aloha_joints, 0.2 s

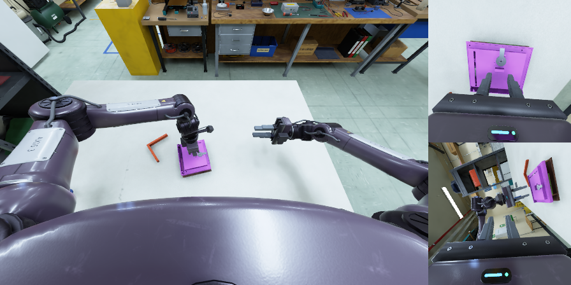R joints 40 65 -70 87 -23 68 -40, 454 -176 260, 0 100 0, -23 0 -97, 26. L joints 75 29 -100 93 -73 -15 -103, 441 99 115, 0 1 -100, -97 -24 0, 35. Torso joints 815. Base. Head 0 60. Camera 123 -2 749, 50 0 -87, 0 -100 0
[1.308, 0.500, -1.747, 1.627, -1.282, -0.253, -1.790, 0.31, 0.705, 1.141, -1.222, 1.519, -0.401, 1.187, -0.692, 0.23, 0.815, 0.000, 0.000, 0.000, 0.000, 1.048]

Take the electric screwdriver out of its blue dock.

[1.309, 0.500, -1.747, 1.626, -1.283, -0.252, -1.790, 0.31, 0.705, 1.141, -1.222, 1.519, -0.401, 1.187, -0.692, 0.23, 0.815, 0.000, 0.000, 0.000, 0.000, 1.049]
